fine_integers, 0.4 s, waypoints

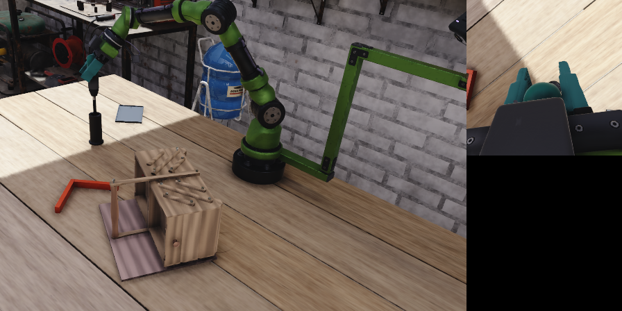R 299 -479 237, 54 -29 -79, -48 -88 -1, 37. Camera 1016 626 708, -71 -51 -49, -63 77 12
29853,-47932,23710,27424,-7080,9493,3710

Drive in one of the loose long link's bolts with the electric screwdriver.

29907,-47275,27356,27476,-6971,9519,2711
